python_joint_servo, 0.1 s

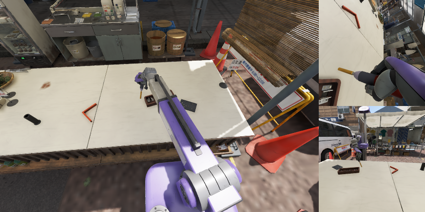R joints -16 87 147 18 -47 -67, 764 237 955, 38 -20 -90, 40 92 -3, 14, tips 15 31 121, 21 63 123, 4 58 121, -12 56 120, -28 58 108. Torso joints 683. Base. Head -5 54. Camera 30 166 1653, 58 -5 -81, -9 -100 0
arm.servo_j([-0.272, 1.513, 0.147, 0.316, -0.827, -1.176])
arm.gripper.move(0.014)
arm.move_thumb(0.015, 0.031, 0.121)
arm.move_index(0.021, 0.063, 0.123)
arm.move_middle(0.004, 0.058, 0.121)
arm.move_ring(-0.012, 0.056, 0.120)
arm.move_little(-0.028, 0.058, 0.108)
torso.move(0.683)
base.move(0.000, 0.000, 0.000)
head.move(-0.088, 0.942)

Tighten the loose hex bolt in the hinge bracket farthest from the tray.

arm.servo_j([-0.280, 1.506, 0.129, 0.259, -0.764, -1.293])
arm.gripper.move(0.000)
arm.move_thumb(0.018, 0.045, 0.116)
arm.move_index(0.020, 0.054, 0.121)
